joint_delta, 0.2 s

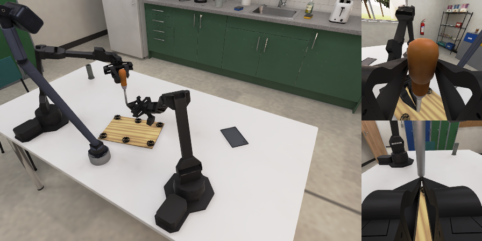R joints 52 23 109 115 47 43, 282 40 897, -10 97 -22, 99 10 2, 2. L joints 39 13 90 83 82 79, 278 40 1069, -53 -83 -16, -84 54 2, 37. Camera -491 -757 1633, 68 40 -62, 52 -86 0

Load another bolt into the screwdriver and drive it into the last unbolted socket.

R500500500500500500498 L505456561519423490495
